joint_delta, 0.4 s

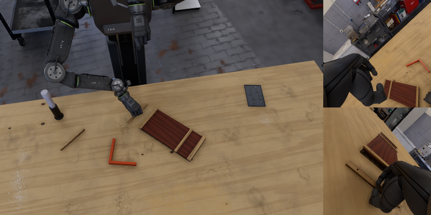R joints 58 30 -115 107 -4 -46 84, 384 0 1, 9 8 -99, 75 65 12, 2, tips 14 28 90, 15 49 90, 5 36 62, -8 34 55, -18 33 50. L joints 142 29 -100 117 100 -82 86, 409 38 509, 0 0 -100, -100 0 0, 11, tips 14 -23 90, 14 -56 92, 5 -36 62, -9 -34 55, -18 -33 50. Torso joints 770. Base. Camera 1145 -16 1200, -54 11 -84, 18 98 1

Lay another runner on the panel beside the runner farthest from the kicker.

R502487503485511504497502t500500500i499504503m500500500r500500499l500500500 L500500500499500500499501t500500500i500501499m500500500r500500500l500500500 B500500500
